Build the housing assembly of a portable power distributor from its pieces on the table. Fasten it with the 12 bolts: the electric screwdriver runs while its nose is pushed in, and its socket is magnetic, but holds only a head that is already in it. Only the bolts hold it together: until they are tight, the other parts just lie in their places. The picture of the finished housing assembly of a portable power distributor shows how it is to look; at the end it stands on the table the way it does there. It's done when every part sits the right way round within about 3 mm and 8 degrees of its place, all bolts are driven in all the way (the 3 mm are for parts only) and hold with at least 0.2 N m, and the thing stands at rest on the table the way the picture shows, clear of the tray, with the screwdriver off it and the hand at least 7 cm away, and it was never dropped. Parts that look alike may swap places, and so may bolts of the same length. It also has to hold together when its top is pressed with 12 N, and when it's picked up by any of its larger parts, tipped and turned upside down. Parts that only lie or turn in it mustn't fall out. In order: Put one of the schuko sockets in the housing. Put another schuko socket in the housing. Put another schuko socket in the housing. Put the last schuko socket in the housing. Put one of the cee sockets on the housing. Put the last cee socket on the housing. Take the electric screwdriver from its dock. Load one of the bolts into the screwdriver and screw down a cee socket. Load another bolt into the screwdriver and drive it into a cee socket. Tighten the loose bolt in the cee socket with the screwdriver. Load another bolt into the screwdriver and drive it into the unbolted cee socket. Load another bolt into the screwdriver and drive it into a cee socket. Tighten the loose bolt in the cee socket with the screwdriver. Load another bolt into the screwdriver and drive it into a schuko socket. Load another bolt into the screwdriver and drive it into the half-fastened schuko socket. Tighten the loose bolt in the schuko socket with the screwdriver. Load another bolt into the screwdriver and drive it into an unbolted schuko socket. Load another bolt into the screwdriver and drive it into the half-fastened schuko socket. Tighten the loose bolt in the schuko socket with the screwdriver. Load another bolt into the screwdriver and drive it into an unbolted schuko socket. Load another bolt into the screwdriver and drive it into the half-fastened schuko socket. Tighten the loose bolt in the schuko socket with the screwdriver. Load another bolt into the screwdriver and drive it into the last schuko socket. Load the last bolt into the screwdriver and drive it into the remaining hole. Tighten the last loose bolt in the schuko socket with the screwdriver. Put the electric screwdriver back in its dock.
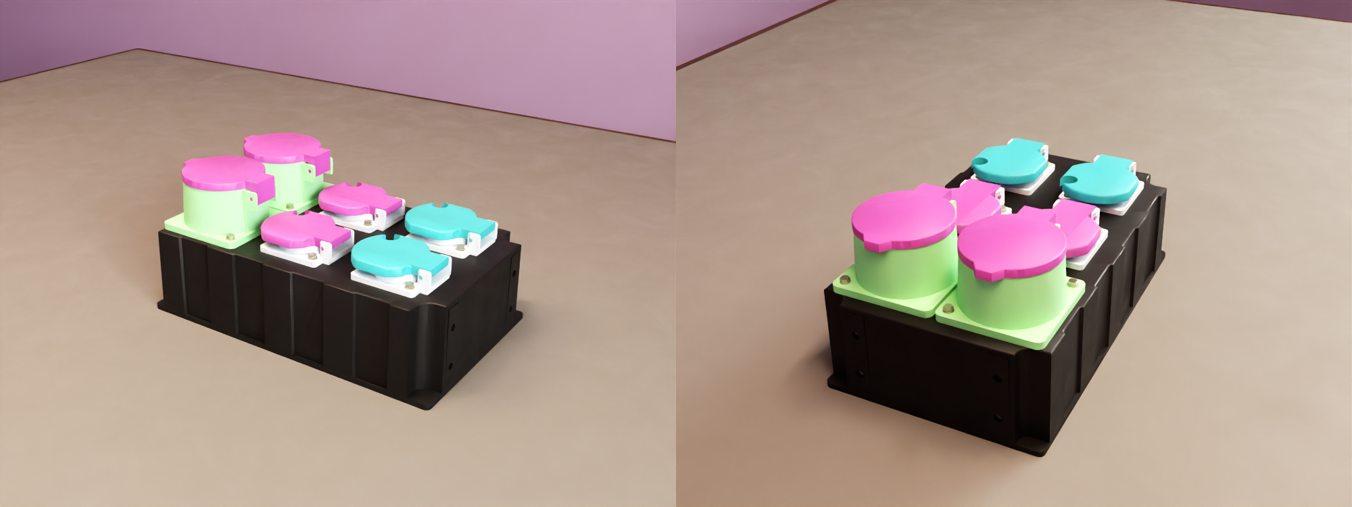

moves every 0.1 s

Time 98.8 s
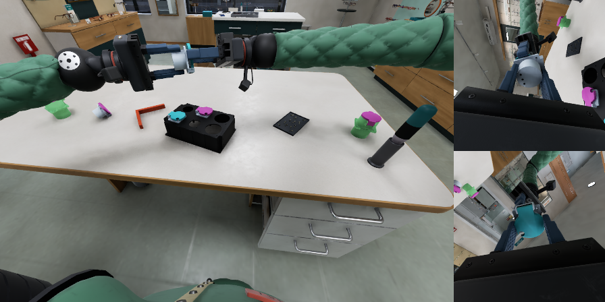C545 R470535363405498470528458414051e637520328 L468536362595499531498600508042e308553282

R501498499500500500490
R501499499500500500490
hold
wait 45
L502498498500500500523
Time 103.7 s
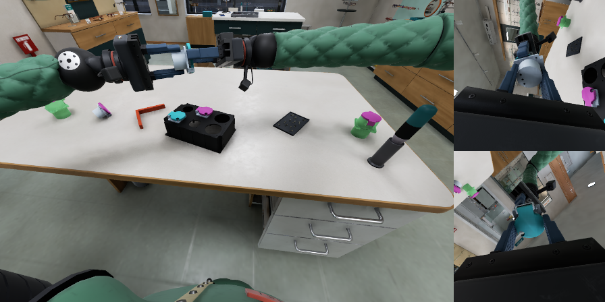C545 R470535363405498470528458414051e637520328 L468536362595499531498600508042e308553282

hold
hold
R501498498 L501499499
R502498499501500500500 L499499499
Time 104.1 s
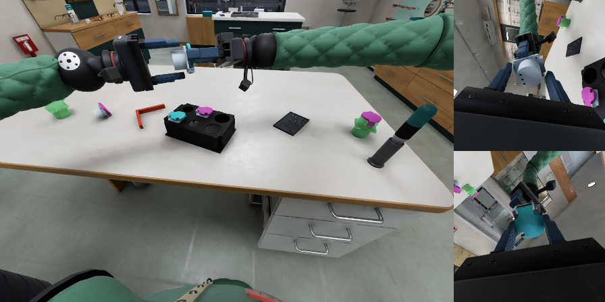C545 R470535363405498470528458414051e637520328 L467536362595499531498600508065e308553282

R510499502503500500500 L489499496499500501500
R517500505505500499500 L478499493497500501500
R518503507511499498500 L466502494493499502500
R512506508518499496500 L459507499488498503500
